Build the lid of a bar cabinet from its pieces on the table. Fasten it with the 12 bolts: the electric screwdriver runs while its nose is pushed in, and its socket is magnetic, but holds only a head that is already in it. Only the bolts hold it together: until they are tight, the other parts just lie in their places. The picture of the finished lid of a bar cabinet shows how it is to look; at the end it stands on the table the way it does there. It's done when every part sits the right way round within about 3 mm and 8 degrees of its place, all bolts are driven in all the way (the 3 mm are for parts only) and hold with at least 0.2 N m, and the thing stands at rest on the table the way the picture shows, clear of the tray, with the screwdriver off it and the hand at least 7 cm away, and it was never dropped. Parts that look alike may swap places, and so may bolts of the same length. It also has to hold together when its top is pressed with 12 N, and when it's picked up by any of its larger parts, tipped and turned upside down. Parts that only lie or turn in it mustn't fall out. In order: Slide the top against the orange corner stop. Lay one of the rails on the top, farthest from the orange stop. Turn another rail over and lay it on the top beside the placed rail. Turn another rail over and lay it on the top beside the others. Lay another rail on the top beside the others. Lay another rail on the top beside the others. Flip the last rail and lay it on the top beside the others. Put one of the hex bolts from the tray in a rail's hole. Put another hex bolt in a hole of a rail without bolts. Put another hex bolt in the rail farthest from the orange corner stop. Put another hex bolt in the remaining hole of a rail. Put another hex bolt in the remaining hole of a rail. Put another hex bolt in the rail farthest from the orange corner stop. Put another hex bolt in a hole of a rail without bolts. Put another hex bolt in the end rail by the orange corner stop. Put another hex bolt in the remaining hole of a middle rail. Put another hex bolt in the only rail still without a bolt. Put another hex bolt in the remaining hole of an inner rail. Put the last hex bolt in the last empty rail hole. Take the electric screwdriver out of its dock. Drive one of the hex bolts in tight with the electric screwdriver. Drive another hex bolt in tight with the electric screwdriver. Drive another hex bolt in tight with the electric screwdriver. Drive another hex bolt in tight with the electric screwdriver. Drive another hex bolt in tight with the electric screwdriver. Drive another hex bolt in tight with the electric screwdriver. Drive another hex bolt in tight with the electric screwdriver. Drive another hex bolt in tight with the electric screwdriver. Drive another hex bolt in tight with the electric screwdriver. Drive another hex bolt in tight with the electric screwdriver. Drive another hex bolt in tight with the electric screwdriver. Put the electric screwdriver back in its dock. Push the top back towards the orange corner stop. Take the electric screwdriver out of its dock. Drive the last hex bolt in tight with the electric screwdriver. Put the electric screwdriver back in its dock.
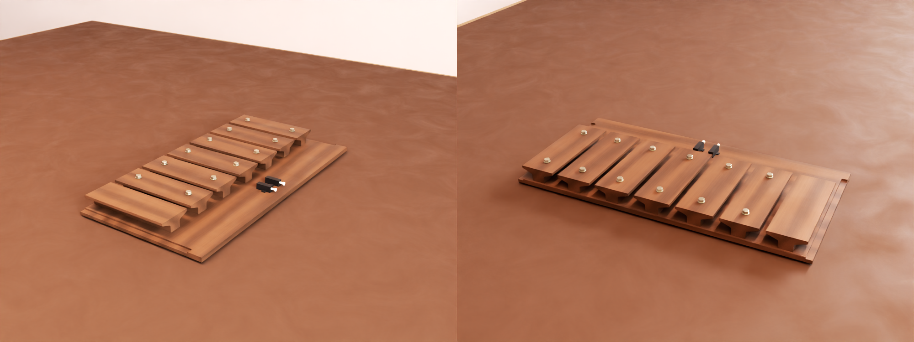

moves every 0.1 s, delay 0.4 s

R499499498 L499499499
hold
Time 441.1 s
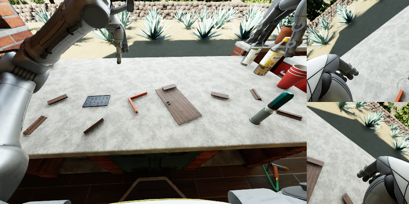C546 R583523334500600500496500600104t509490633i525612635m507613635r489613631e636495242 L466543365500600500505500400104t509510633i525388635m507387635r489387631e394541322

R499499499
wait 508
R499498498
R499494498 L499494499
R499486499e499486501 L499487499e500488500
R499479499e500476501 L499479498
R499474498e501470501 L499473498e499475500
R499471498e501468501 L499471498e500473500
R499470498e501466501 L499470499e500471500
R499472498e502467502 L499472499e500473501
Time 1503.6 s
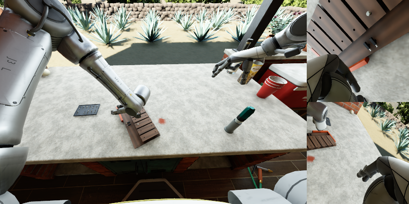C546 R587567356500600500421500562104t509490633i526612635m507612636r489543571e642509263 L440616340407531480486420442000t518461623i519437624m507453580r489457571e430509325

L473499509486500489500e471506493
L473500509487500487500
L473500508489500486500
L471500508490501486500
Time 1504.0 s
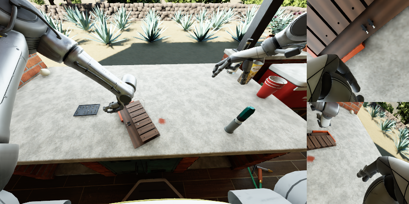C546 R587567356500600500421500562104t509490633i526612635m507612636r489543571e642509262 L430616343411534470479411460000t518461623i519437624m507453580r489457571e415510323

L471499508491501485500
L470499508492501484500
L470500509494502484500e477513490
L470502509496502483500
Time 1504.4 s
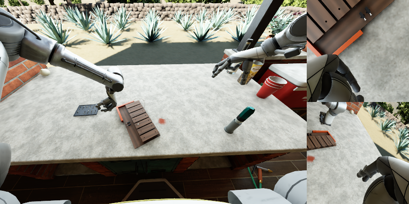C546 R587567356500600500421500562104t509490633i526612635m507612636r489543571e643510262 L418616348419544461460410481000t518461623i519437624m507453580r489457571e401513318

L470502508498502483500
L468502507500502483500
L467502507502502482500
L467503506505502483500e479513485
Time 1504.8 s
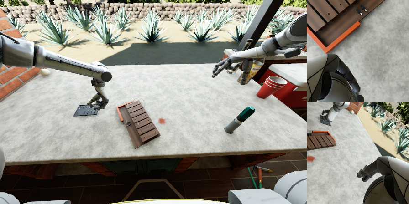C546 R587567356500600500421500561104t509490633i526612635m507612636r489543571e643510262 L406617352431558457439421492000t518461623i519437624m507453580r489457571e388518313

L467504506507502484500
L467503507508502484500
L467503507509502484500
L469505506509502486500
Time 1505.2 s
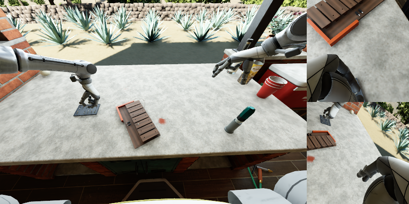C546 R587567356500600500421500562104t509490633i526612635m507612636r489543571e643510262 L393618355447574458420440495000t518461623i519437624m507453580r489457571e377524306

L472506506509502487500e491515493
L478511504508502489500
L485517502506501493500
L492518500504500497500
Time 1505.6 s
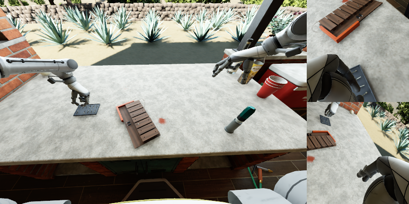C546 R587566356500600500421500562104t509490633i526612635m507612636r489543571e643509262 L379620359467589469408463492000t518461623i519437624m507453580r489457571e368529299

L497514500
L500508500
hold
L500499499500500500500
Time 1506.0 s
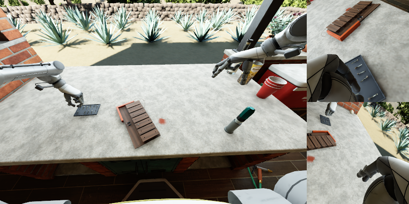C546 R587567356500600500421500562104t509490633i526612635m507612636r489543571e643510263 L370627362481596480403479491000t518461623i519437624m507453580r489457571e365537296

L500499498
hold
hold
hold
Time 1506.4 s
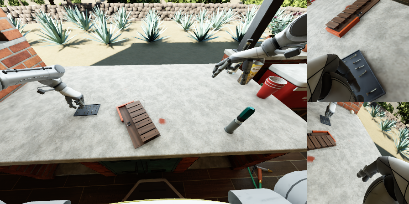C546 R587567356500600500421500562104t509490633i526612635m507612636r489543571e643510262 L369631362482597482403480490000t518461623i519437624m507453580r489457571e365540296

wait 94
L501500498
L501501495
L502503491
L503507488500501500500
L502508490
L501506495
L500503499
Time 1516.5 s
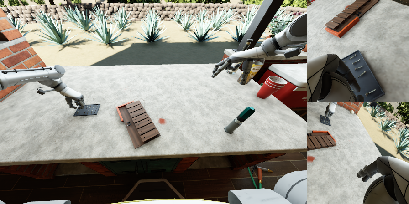C546 R587567356500600500421500562104t509490633i526612635m507612636r489543571e643510262 L369631362482597482403480490000t518461623i519437624m507453580r489457571e364540296

L500502500
Le504500505
L500500498
hold
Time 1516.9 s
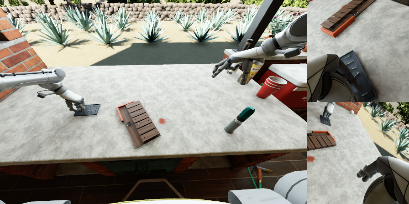C546 R587567356500600500421500561104t509490633i526612635m507612636r489543571e643510263 L370635358482597482402480491000t518461623i519437624m507453580r489457571e363540294

L500500499
Lt500498500i500501501
Lt501495500i501504501
Lt501495500
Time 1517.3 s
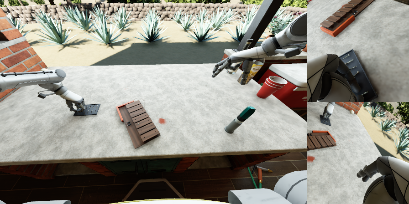C546 R587566356500600500421500562104t509490633i526612635m507612636r489543571e643509262 L370635358482597482402480491000t518461623i519437623m507453580r489457571e363540294

Lt501495500i500505500
Lt500498499i500502499
Lt500496498i500504498m500500497r500500497
hold
